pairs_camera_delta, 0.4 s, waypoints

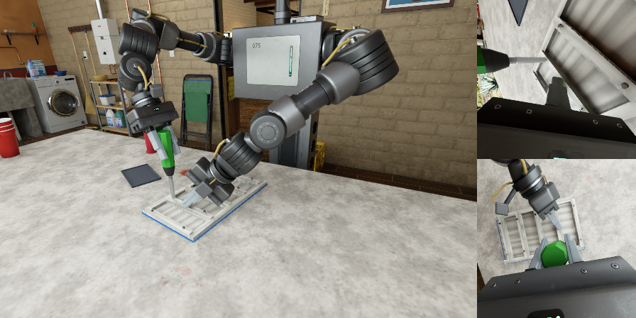R -173 -17 634, 38 92 10, -61 33 -72, 31. L -131 110 654, -66 59 46, 70 71 11, 0. Base. Camera 388, -3 -92 -40

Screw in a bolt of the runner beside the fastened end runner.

R: position x=+0 y=+4 z=+1 rotation rx=+0.4 ry=+0.1 rz=-0.2 grip=-31 | L: position x=+0 y=+4 z=+2 rotation rx=+0.5 ry=-0.3 rz=-0.9 grip=+1 | base forward=+0 left=+0 turn_left=+0.1
